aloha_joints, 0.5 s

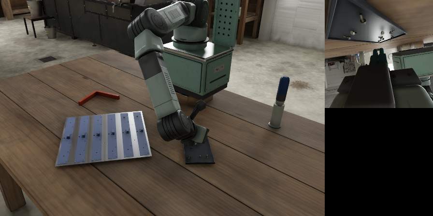R joints -13 84 40 71 -15 84 40, 286 272 49, -81 -12 -58, 15 -99 0, 6. Camera 975 748 609, -63 -61 -48, -70 72 0
[-0.235, 1.468, 0.691, 1.238, -0.263, 1.458, 0.692, 0.06]

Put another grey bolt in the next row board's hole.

[-0.015, 1.211, 0.617, 1.634, -0.406, 1.142, 0.636, 0.00]
